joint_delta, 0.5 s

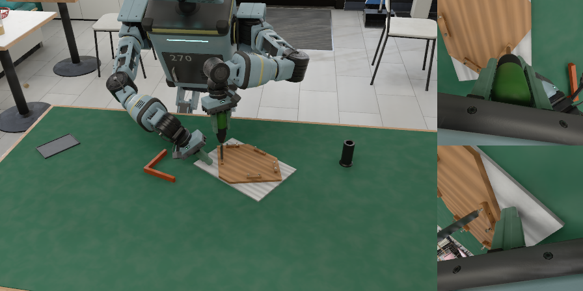R joints 97 -1 -78 57 94 -59 38, 555 152 781, -9 64 -76, 11 -76 -65, 0. L joints 116 37 -76 95 -98 102 95, 556 203 935, 8 6 -100, 63 -78 1, 36. Torso joints 364. Base. Camera 1769 449 1752, -79 -17 -59, -18 98 -4

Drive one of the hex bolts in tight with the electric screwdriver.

R497496497493499499497500 L509496506492506509496487 B500500500
